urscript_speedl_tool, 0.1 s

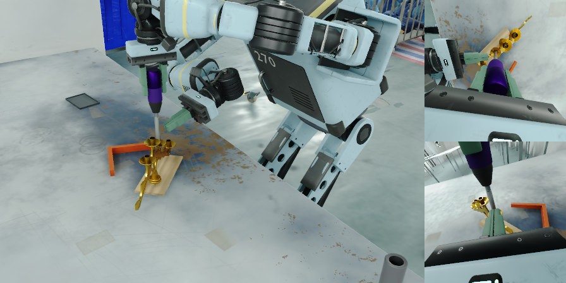R -109 547 1082, -77 34 -55, -58 0 81, 0. L -142 436 1063, 1 100 -2, -92 0 -40, 36. Base. Camera 1442, 0 48 88, 100 -1 0

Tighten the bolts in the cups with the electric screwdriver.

speedl(in_tool([0.000, 0.000, 0.000, 0.00, 0.00, 0.00]), a=5) # right
rq_move(243) # right
speedl(in_tool([0.001, -0.001, -0.005, 0.00, 0.00, 0.00]), a=5) # left
rq_move(254) # left
set_base([0.000, 0.000, 0.00])
